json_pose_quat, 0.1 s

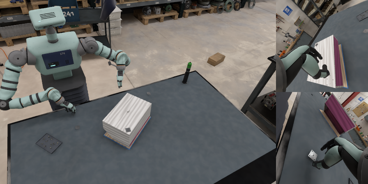R 282 -18 39, 0 -1 -100, 63 78 0, 28, tips 13 11 105, 13 68 105, 5 37 62. L 390 335 271, 0 0 -100, -94 34 0, 12, tips 14 -22 91, 15 -57 92, 5 -36 62. Base. Camera 1310 -12 1151, -64 34 -69, 43 90 5
{"right": {"position": [0.282, -0.018, 0.039], "rotation": [0.002, 0.331, 0.943, -0.002], "gripper": 0.028, "thumb": [0.013, 0.011, 0.105], "index": [0.013, 0.068, 0.105], "middle": [0.005, 0.037, 0.062]}, "left": {"position": [0.390, 0.335, 0.271], "rotation": [0.000, -0.576, 0.818, -0.002], "gripper": 0.012, "thumb": [0.014, -0.022, 0.091], "index": [0.015, -0.057, 0.092], "middle": [0.005, -0.036, 0.062]}, "base": [0.000, 0.000, 0.000]}

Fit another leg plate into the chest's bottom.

{"right": {"position": [0.281, -0.016, 0.035], "rotation": [0.002, 0.327, 0.945, -0.003]}, "left": {"rotation": [0.001, -0.576, 0.818, -0.001], "gripper": 0.011, "thumb": [0.014, -0.023, 0.091], "index": [0.014, -0.057, 0.092]}}
